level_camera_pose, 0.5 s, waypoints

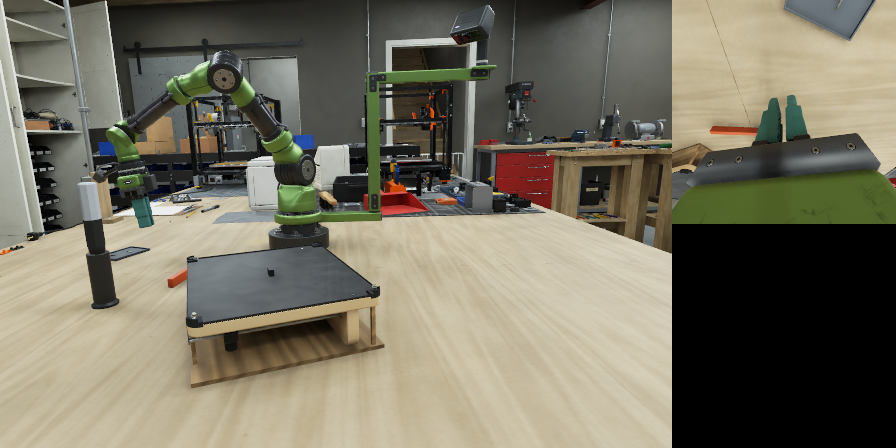R -492 196 1043, 13 99 1, -11 0 99, 12. Camera 301, -1 20 98, 100 3 0
R377549511513599501489500599012

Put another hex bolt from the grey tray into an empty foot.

R356561530522597492535500594012
